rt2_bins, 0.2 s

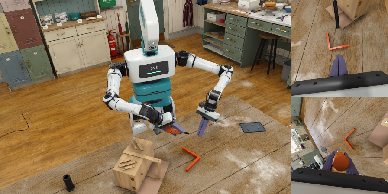R 585 -3 1012, -9 65 -75, -40 -71 -57, 37. L 513 168 879, 19 -41 -89, -90 -44 1, 2. Base. Camera 1455 -338 1854, -82 16 -55, 25 97 -8

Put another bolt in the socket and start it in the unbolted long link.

0 124 142 104 137 136 127 254 129 120 129 127 125 125 255 128 128 128
